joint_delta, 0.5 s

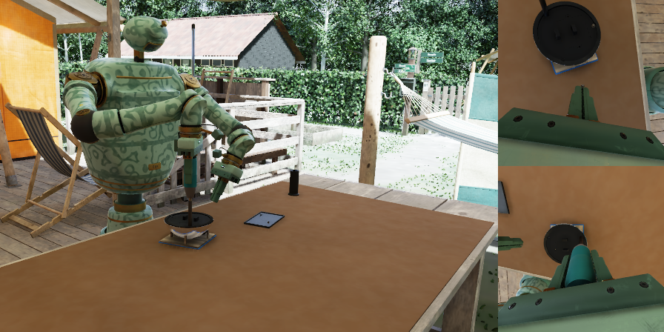R joints 77 33 -63 90 120 -131 67, 532 -192 213, 0 0 -100, 51 -86 0, 37. L joints 59 18 -64 86 102 -93 -21, 467 -13 102, -12 -47 -87, -97 25 0, 2. Torso joints 323. Base. Camera 1463 -1126 522, -60 78 -20, 79 61 3

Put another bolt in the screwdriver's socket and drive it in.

R526506489508530492518490 L500501500503500500502499
